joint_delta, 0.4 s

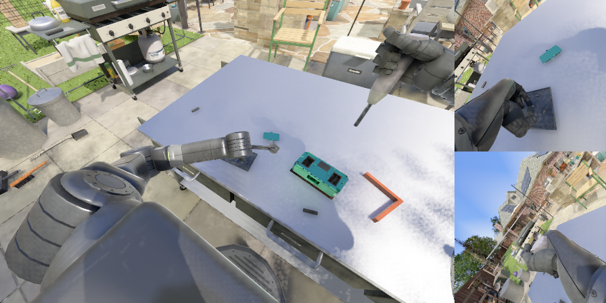R joints 63 15 -27 79 105 -54 44, 565 26 436, -38 92 8, 92 38 3, 0, tips 37 63 103, 20 35 73, 5 33 73, -9 28 69, -21 27 69. L joints 31 43 -45 120 14 -97 77, 438 242 31, 0 1 -100, -87 -49 0, 0, tips 18 -39 106, 19 -52 108, 7 -43 72, -10 -41 64, -21 -39 57. Torso joints 266. Base. Head 36 50. Camera 86 46 588, 48 38 -79, 58 -81 -4

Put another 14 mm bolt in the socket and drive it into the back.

R503501498500498498501500t498511494i501509478m500509482r499512480l499513477 L561473465510484436439500t500499499i500502499m500500500r500500500l500500500 B500500500
